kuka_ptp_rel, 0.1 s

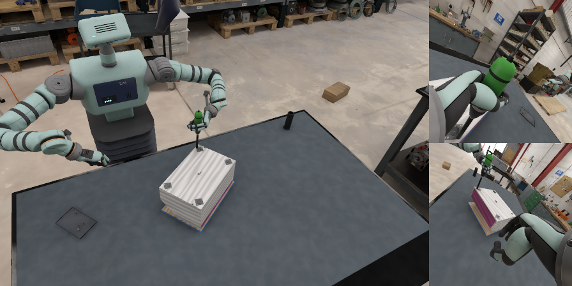R joints 67 67 -43 105 131 -79 11, 468 -147 296, -16 15 -98, 43 90 6, 4, tips 15 27 90, 15 52 92, 5 36 62. L joints -6 70 12 124 139 -44 41, 393 246 308, -8 -97 -22, -100 7 6, 0, tips 13 -34 103, 17 -40 104, 4 -37 101. Torso joints 248. Base. Camera 1314 -112 1151, -64 34 -69, 42 90 5

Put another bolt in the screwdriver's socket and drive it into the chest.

R: GRIP(4.6)
